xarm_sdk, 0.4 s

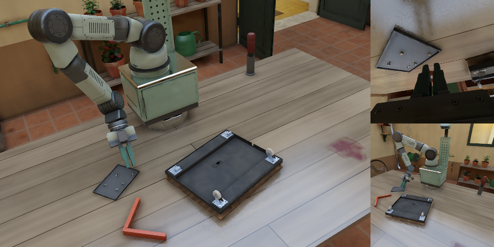R 257 -254 51, 65 -7 -76, 11 99 0, 10. Camera 1191 -469 869, -73 35 -58, 48 87 -9
arm.set_servo_cartesian([256.6, -253.8, 50.6, 179.9, 40.8, 173.5])
arm.set_gripper_position(90)

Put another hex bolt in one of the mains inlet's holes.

arm.set_servo_cartesian([256.1, -254.0, 23.7, 180.4, 50.1, 173.8])
